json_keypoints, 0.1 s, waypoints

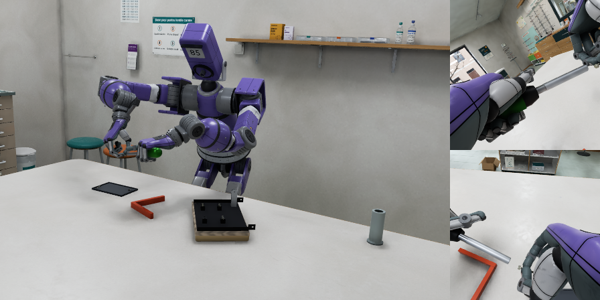R 648 -107 917, -2 48 -88, 86 -44 -26, 0, tips 18 41 105, 19 54 107, 7 44 68, -10 42 60. L 743 9 913, 27 -30 -92, -67 63 -40, 0, tips 66 -95 79, 21 -31 72, 5 -28 60, -10 -25 54. Base. Camera 2004 725 1324, -92 -31 -23, -33 94 4
{"right": {"points": [650.1, -164.6, 1022.1, 639.3, -102.5, 919.5, 656.5, -111.3, 914.4], "thumb": [17.6, 40.8, 105.3], "index": [18.9, 54.1, 107.5], "middle": [6.8, 43.5, 67.7], "ring": [-9.9, 41.7, 60.3]}, "left": {"points": [710.2, 44.5, 1023.4, 735.9, 15.3, 909.4, 749.3, 2.8, 917.3], "thumb": [65.8, -95.2, 78.8], "index": [21.1, -30.8, 72.4], "middle": [5.0, -27.8, 60.5], "ring": [-10.4, -25.3, 54.2]}, "base": [0.0, 0.0, 0.000]}

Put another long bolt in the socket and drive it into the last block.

{"right": {"points": [652.2, -160.9, 1020.7, 641.2, -97.8, 918.7, 659.1, -106.8, 913.3], "thumb": [17.8, 41.5, 104.9], "index": [19.1, 52.9, 106.2], "middle": [6.8, 43.6, 67.9], "ring": [-9.9, 41.7, 60.4]}, "left": {"points": [708.6, 41.0, 1020.4, 734.5, 12.1, 906.4, 747.8, -0.5, 914.3], "thumb": [64.7, -95.5, 79.8], "index": [21.1, -31.4, 67.1], "middle": [5.1, -31.6, 58.7], "ring": [-11.4, -28.9, 50.5]}}
